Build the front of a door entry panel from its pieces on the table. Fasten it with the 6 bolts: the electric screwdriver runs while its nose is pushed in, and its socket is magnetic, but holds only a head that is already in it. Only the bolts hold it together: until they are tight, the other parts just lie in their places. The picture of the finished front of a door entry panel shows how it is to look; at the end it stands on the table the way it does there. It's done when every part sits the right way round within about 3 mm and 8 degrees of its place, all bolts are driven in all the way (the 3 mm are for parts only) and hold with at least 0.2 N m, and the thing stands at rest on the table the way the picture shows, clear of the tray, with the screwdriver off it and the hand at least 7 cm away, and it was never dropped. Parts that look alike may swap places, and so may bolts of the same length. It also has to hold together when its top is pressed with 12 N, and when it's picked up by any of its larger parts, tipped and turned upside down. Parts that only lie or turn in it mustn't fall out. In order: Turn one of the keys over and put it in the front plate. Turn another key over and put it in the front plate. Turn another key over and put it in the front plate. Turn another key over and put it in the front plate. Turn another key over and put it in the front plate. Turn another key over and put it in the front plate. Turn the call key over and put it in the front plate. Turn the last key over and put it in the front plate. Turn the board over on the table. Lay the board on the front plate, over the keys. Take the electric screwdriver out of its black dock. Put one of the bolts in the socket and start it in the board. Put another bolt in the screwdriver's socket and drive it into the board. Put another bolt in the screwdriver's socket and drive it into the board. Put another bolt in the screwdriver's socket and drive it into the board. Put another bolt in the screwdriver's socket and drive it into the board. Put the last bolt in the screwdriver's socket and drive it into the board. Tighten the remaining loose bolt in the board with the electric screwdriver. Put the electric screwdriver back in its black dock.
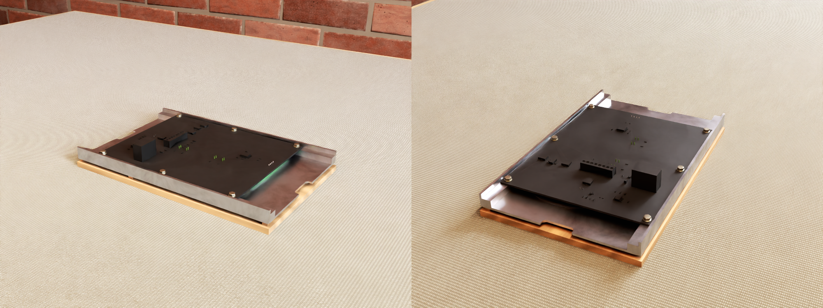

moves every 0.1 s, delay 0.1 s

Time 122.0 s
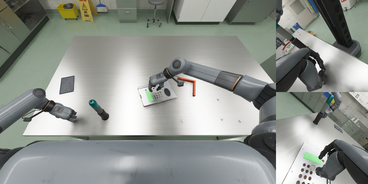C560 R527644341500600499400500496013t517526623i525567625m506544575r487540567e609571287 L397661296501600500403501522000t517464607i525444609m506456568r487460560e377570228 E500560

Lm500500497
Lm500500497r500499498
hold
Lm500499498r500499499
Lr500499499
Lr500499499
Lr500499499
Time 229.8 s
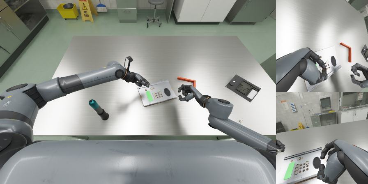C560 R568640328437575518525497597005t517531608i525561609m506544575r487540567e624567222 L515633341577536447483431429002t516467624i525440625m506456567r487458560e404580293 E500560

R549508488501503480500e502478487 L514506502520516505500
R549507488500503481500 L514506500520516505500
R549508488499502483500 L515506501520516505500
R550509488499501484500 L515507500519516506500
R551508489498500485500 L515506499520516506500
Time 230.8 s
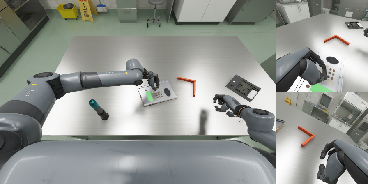C560 R625648315488598516521487597005t517531608i525561609m506544575r487540567e624554212 L529642342530587461442483420002t516467624i525440625m506456567r487458560e420578304 E500560

R550504490496496492500 L516506496519516508500
R550502490495495493500 L514506496519515508500
R550500490495494494500e502503506 L513506496519515508500
R547499490495494495500 L512506496517514508500
R541500491495494497500 L510506496514511507500
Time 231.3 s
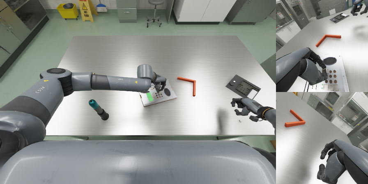C560 R655649309499600506509494599005t517531608i525561609m506544575r487540567e625555215 L537645341506599490422499438002t516467624i525440625m506456567r487458560e429578307 E500560

R534500494496494499500 L508506497510508505500
R528501495496494499500 L507507497507506504500
R522501497497495499500 L506508498505504502500
R516502497498497500500 L504510498502502501500
R510502497 L502509499
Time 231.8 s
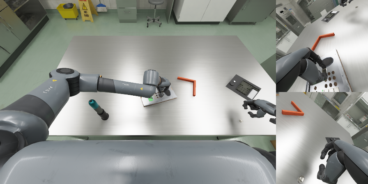C560 R667649307500600501500499600005t517531608i525561609m506544575r487540567e626558221 L539650340500600500417500445002t516467624i525440625m506456567r487458560e434579307 E500560

L501504499
hold
R499500500
hold
hold
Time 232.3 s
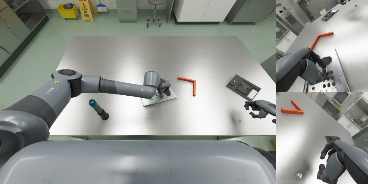C560 R668650306500600500500500600005t517531608i525561609m506544575r487540567e626559221 L540651340500600500417500445002t516467624i525440625m506456567r487458560e434580307 E500560

hold
hold
hold
hold
hold
hold
hold
L500500500
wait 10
R498500497500501499500t501504500i500497500 L500501500500501500500
R493500491501503498500t501503499i500498499r500500499 L500504500500504500500
R488501485502505498500t501505498i500496498m500500497r500500497 L499506500500506500500
R485504480501507499500t501505498i500496498 L499505500
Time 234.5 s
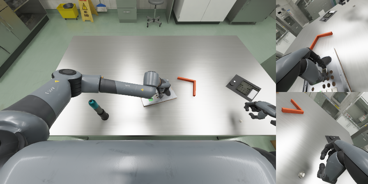C560 R665650303502600502504498600000t518534607i525558608m506544574r487541565e625557216 L540652340500600500414500449002t516467624i525440625m506456567r487458560e435579307 E500560

R486507479500507500500m500500497r500500497 L499503500t501494498
R489510483499506501500i500498500m500500497r500500497 L500503500
R493512488499504502500t499497502i500502502m500500503r500500502 L500503501
R496513493500503502500r500500504
R499510497500502501500 L500500500
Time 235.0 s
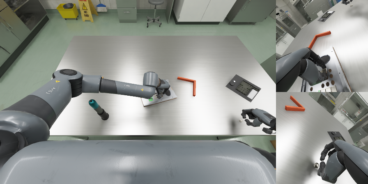C560 R661655295500600501514499599000t518536607i525557608m506543574r487540565e622557210 L540654340500600500414500450002t516467623i525440625m506456567r487458560e435580307 E500560

R499505499i500501501r500500502
hold
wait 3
Lt501497499i500503499
Lt500501500i500499500
R500500500
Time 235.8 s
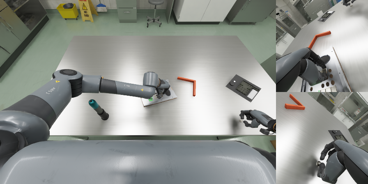C560 R660657295500600501515499599000t517535608i525558609m506544575r487540567e622557210 L540654340500600500414500450003t516467623i525440625m506456567r487458560e435580307 E500560

Lt500502500i500498500
Lt500502500i500498500
Lt500503500i500497500
Lt500502500i500498500m500500502r500501502
Lm500500503
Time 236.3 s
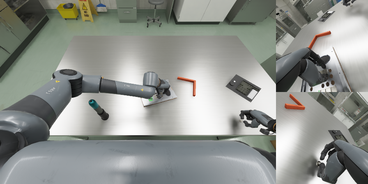C560 R660657295500600501515499599000t517535608i525558609m506544575r487540567e622557210 L540654340500600500414500450008t516471624i525437625m506456567r487458560e435580307 E500560

Lt501500500m500500504r500501503
Lm500500504r500500504
L500498500t501501500i500499500m500500504r500500504
L500495499t501500500i500500499m500500503
L500490500t500502500i500499500m500500502e498492503
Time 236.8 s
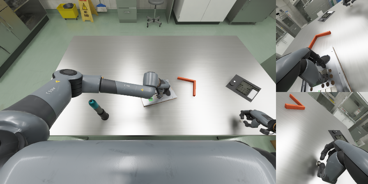C560 R660657295500600501515499599000t517535608i525558609m506544575r487540567e622557210 L540653340500600500414500450009t517471624i525436625m506456573r487459565e435580308 E500560

L500485500
L500482499m500500501
L499480499r500500501
L499484500
L500493500
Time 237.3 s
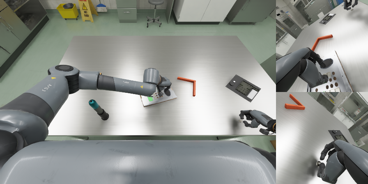C560 R660657295500600501515499599000t517535608i525558609m506544575r487540567e622558210 L540645340500600500414500449011t517473624i525435625m506456575r487459566e433575310 E500560

L501498500
hold
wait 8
R500500500
R500502500
R501504499
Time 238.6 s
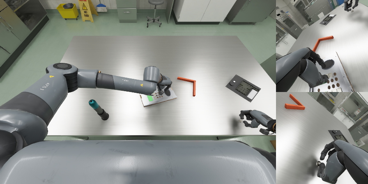C560 R660658295500600501515499599000t517535608i525558609m506544575r487540567e622558210 L540644340500600500414500450011t517473624i525435625m506456575r487459567e433575310 E500560

R501505499
R501505500e498508500
R501503500
R500502499
R499502500
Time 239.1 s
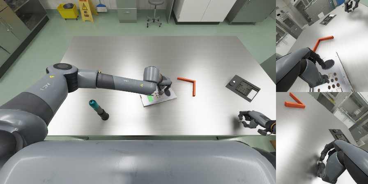C560 R661660294500600501515499599000t517535608i525558609m506544575r487540567e622561210 L540644340500600500414500450011t517473624i525435625m506456575r487459567e433575310 E500560

R499502500
R500500500
hold
hold
hold
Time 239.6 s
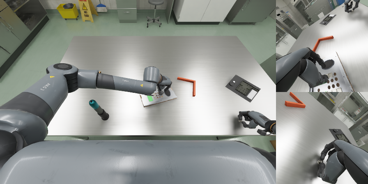C560 R661660294500600501515499599000t517535607i525558609m506544575r487540567e622562210 L540644340500600500414500450011t517473624i525435625m506456575r487459567e433575310 E500560

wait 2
Rt500501500i500499500
Rt500505500i500495500
hold
Rt500499500i500499499
Rt501502498i500497497r500500499
Rt501505497i500495496m500500497r500500497
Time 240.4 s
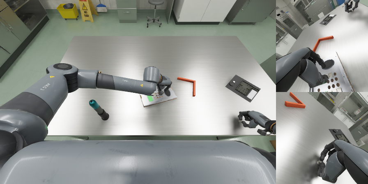C560 R661660294500600501515499599000t517536608i525556610m506544575r487540567e622562210 L540644340500600500414500450011t517473624i525435625m506456575r487459567e433575310 E500560

Rt501506497i500494497
Rm500500497r500500497
Rm500500497r500500497
Rm500500497r500500497
Rm500500497r500500497
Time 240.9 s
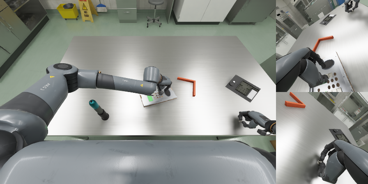C560 R661660294500600501515499599000t517536607i525556609m506544570r487540562e622562210 L540644340500600500414500450011t517473624i525435625m506456575r487459567e433575310 E500560

Rm500500497r500500497
Rm500500497
Rm500500497r500501498
Rm500500497r500501498
Rm500501498
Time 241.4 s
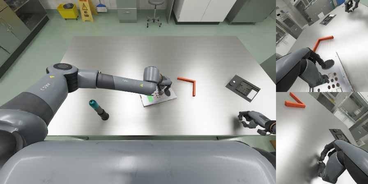C560 R661660294500600501515499599000t517536607i525556609m506544565r487541558e622562210 L540644340500600500414500450011t517473624i525435625m506456575r487459567e433575310 E500560

Rr500501499
Rm500501499
Rr500501499
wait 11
R500498500 L499498501499499500500
R500495500 L498495502496496499500
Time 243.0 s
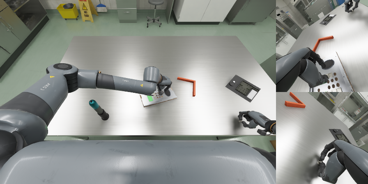C560 R661660294500600501515499599000t517536607i525556609m506545563r486543556e622561210 L540644340500600499414499449011t517473624i525435625m506456575r487459567e433575310 E500560

R499489501 L496493504493493498500
R498484503 L494493505490490498500
R496482506500499502500 L492493505487487497500
R493484509501499505500 L491493506486485497500
R488486511503499508500 L490494506486485497500
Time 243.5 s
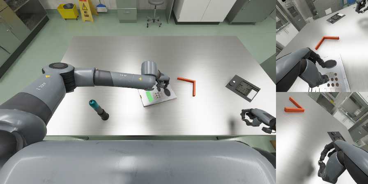C560 R659653297497600501514499599000t517536607i525556609m506545563r486543556e623555210 L537640342507598480426492433011t517473624i525435625m506456575r487459567e430574309 E500560

R486488511504498510500 L490495505486485496500
R483489512504498512500t502506498 L489495504486485496500
R481490513504498513500 L489495504486485496500
R479491512504498513500i499494496 L488495504486485496500
R477492512504497513500 L487495504486485496500e488500496
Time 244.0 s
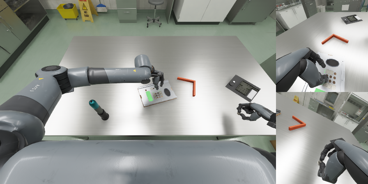C560 R649647304475597508511495599000t517536608i525556609m506545563r486543556e623557211 L531637344523588459446477419011t517473624i525435625m506456575r487459567e425576307 E500560

R475493512504497513500t502506497 L487496503486485496500
R473493513504497513500 L487496503486484496500
R470493513504497513500 L486496502486484495500
R469492514504497514500 L485497501486485495500
R467493513504497513500 L485497501486485495500
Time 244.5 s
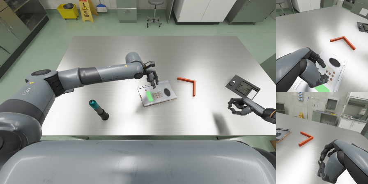C560 R632643311452587512507490599000t517536608i525556609m506545563r486543556e623561213 L525634344544573448468458415011t517473624i525435625m506456575r487459567e417577303 E500560

R465494513504497513500 L485497501486485495500
R463494513503497513500 L485497501486485495500
R463493512503497513500 L485496499486485495500
R462493511503496513500e496517502 L485496499486485495500e484499490
R460494512504496513500 L484496499486485495500
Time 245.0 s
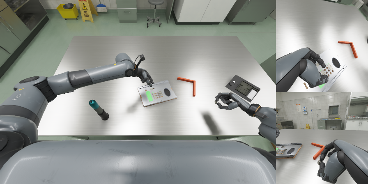C560 R612639318431572513504486599000t517536608i525556609m506545563r486543556e622568215 L518632344566553447487439422011t517473624i525435625m506456575r487459567e409579297 E500560

R458494513503496513500 L484496498486485495500
R458493514503497513500 L484497498486485495500
R456493515503497513500 L485497497486486494500
R454493515503497513500 L485497497486486494500
R452493514502496513500 L485497496486485495500
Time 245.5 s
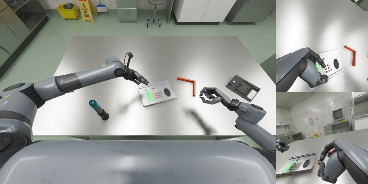C560 R587635325415552512502481598000t517536608i525556609m506545563r486543556e619578218 L510629343584532457499421439011t517473624i525435625m506456575r487459567e400580290 E500560

R451493513502496513500 L485497496485485495500
R451493514502497513500 L486496496485485494500
R450493514502497513500 L487496496486486494500
R449493513502497512500 L487497495487486494500
R448493513502497512500 L487497494486486494500
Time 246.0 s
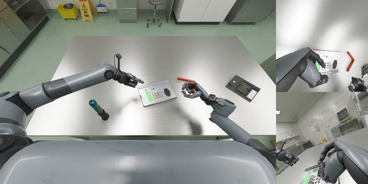C560 R557630333404527506500477597000t517536608i525556609m506545563r486543556e613591225 L502626341597512479504406466011t517473624i525435625m506456575r487459567e393580281 E500560

R447494513502497512500e479529515 L488497495487487495500
R447495511501497511500 L490497496489489495500
R448495511501497511500 L492497497490490496500
R450494511501497510500 L494498497492492497500
R453494509501497509500 L497498496494494497500
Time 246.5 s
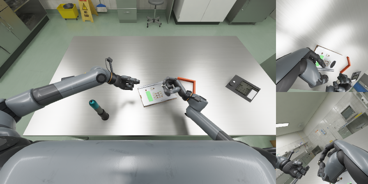C560 R528626339400506500499475597000t517536608i525556609m506545563r486543556e601605235 L498624340600502497502401485011t517473624i525435625m506456575r487459567e388579274 E500560

R459495507501498508500 L497498496495495497500e495496496
R465495505500499505500 L499498497496496498500
R472496503 L504498497
R478497501e487506502 L506498498
R484498501
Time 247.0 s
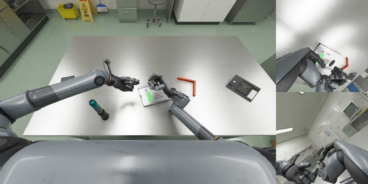C560 R512623341400500499499474597000t517536608i525556609m506545563r486543556e592612240 L499623339600500501500401489011t517473624i525435625m506456575r487459567e387578273 E500560

R489500501
hold
hold
hold
hold
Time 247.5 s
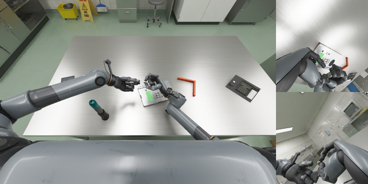C560 R510624341400500499499475597000t517536608i525556609m506545563r486543556e590612240 L499623339600500501500401489011t517473624i525435625m506456575r487459567e387578274 E500560

hold
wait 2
L503500500
L508499500
L512499500
L514499500
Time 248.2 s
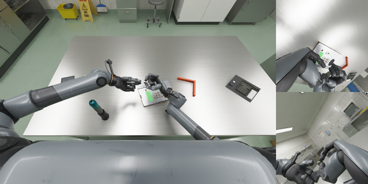C560 R510624341400500499499475597000t517536608i525556609m506545563r486543556e590612240 L503623339600500501500401489011t517473624i525435625m506456575r487459567e388579275 E500560

L512499500
L509499500
L506500500
L505500500
L504499500
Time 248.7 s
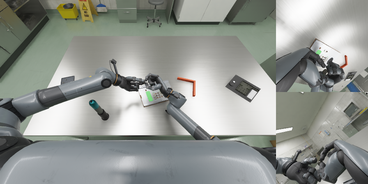C560 R510624341400500499499475597000t517536608i525556609m506545563r486543556e590612240 L507623339600500501500401489011t517473624i525435625m506456575r487459567e391581277 E500560

hold
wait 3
Lt500499500i500502500
Lt500495500i499506500
hold
Lt500495500i499506500
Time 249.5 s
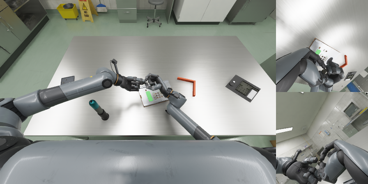C560 R510624341400500499499475597000t517536608i525556609m506545563r486543556e590612240 L507623339600500501500401489005t517470624i525439625m506456575r487459567e391581277 E500560

Lt501500500i500502500
Lt501496499i500505498m500500499r500500499
Lt501495498i500506497m500500497r500500497
Lt500493499i499507498
Lt500494499m500500497r500500497
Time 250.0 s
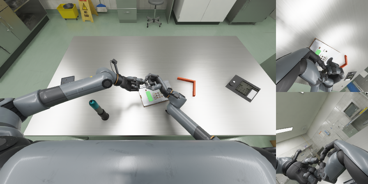C560 R510624341400500499499475597000t517536608i525556609m506545563r486543556e590612240 L507623339600500501500401489004t517469623i525441625m506456572r487459564e391581277 E500560

Lm500500497r500500497
Lm500500497r500500497
Lm500500497r500500497
Lr500499498
Lm500500498
hold
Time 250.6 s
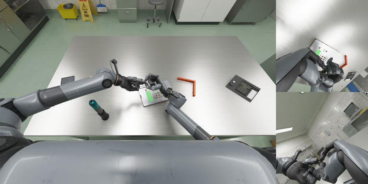C560 R510624341400500499499475597000t517536608i525556609m506545563r486543556e590612240 L507623339600500501500401489004t516469624i525441625m506456567r487458560e391581277 E500560

hold
Lt502494499
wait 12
Rt501504498i500497498
Rt500501500i500499500
Rt500499500i500501500
Rt500498500i500502500
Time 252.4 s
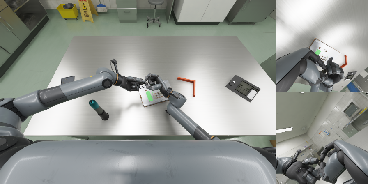C560 R510624341400500499499475597000t517536608i525556609m506545563r486543556e590612240 L507623339600500501500401489004t517468624i525441625m506456567r487458560e391581277 E500560

Rt500497500i500503500
Rt500496500i500505500m500499502r500499502
Ri500503500m500499506r500499505
Rm500498507r500500506
Rm500499507r500499505
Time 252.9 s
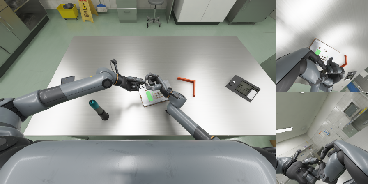C560 R510624341400500499499475597004t517532608i525561609m506544567r487542559e590612240 L507622339600500501500401489004t517469624i525441625m506456567r487458560e391581277 E500560

Rm500500506r500499505
R501500500r500499504
R504500500 L499500500
R508500500 L497500500
R511500500r500500501 L494500500
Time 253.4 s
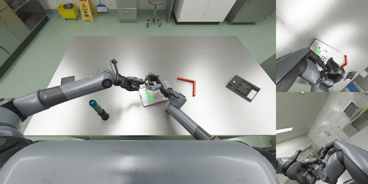C560 R511624341400500499499475597005t517531608i525561609m506544574r487541566e591612240 L507623339600500501500401489004t517469624i525441625m506456567r487458560e391581277 E500560

R513500500 L492500501502501502500
R516499499 L490500503507504504500
R519498498 L490500506512506508500t501494498
R521496497500500498500 L491501508517508512500
R523494496500499496500 L494502508519508516500
